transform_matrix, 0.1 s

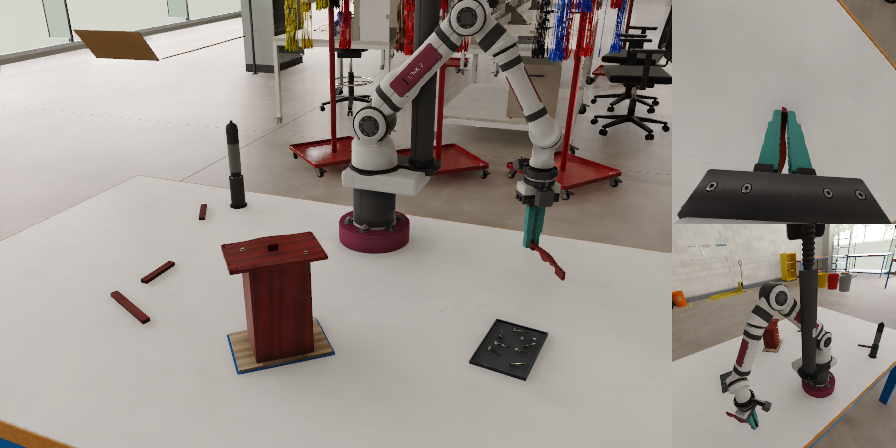R -11 362 49, 0 -1 -100, -54 84 -1, 8. Camera 1274 463 649, -83 -37 -41, -40 92 -2
matrix: -0.842 -0.540 -0.001 -0.011 -0.540 0.842 -0.013 0.362 0.008 -0.011 -1.000 0.049; gripper: 0.008

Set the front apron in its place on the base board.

matrix: -0.849 -0.527 -0.048 0.013 -0.522 0.849 -0.090 0.346 0.088 -0.051 -0.995 0.068; gripper: 0.000
